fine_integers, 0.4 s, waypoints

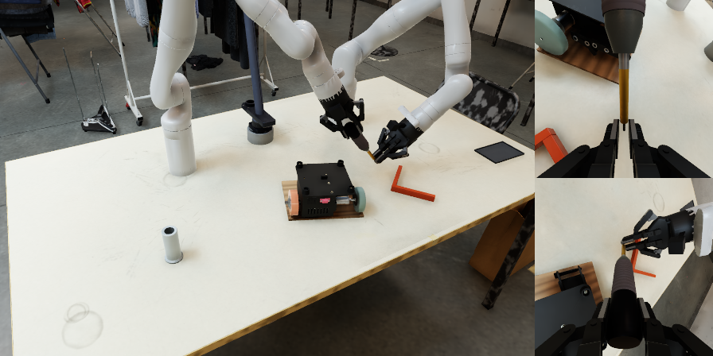R 406 83 219, 19 50 -85, 53 67 52, 33. L 389 238 73, -23 -63 -74, -97 9 22, 12. Camera 1190 -627 787, -71 39 -59, 48 88 1
40628,8331,21932,9175,28472,8658,3314,38906,23843,7297,17231,-17412,4069,1198

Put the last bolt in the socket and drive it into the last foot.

40816,7669,22786,9197,28493,8685,2365,38984,24672,8098,17254,-17422,4073,1200
